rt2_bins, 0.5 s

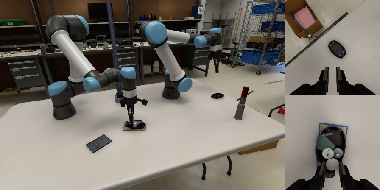R 386 -3 76, -1 -1 -100, 97 -25 -1, 26. L 193 734 232, 7 20 -98, 77 -63 -7, 14. Camera 1144 -150 581, -87 25 -43, 30 95 -4

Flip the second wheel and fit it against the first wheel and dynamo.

0 128 128 128 128 128 128 207 124 145 69 102 133 195 213
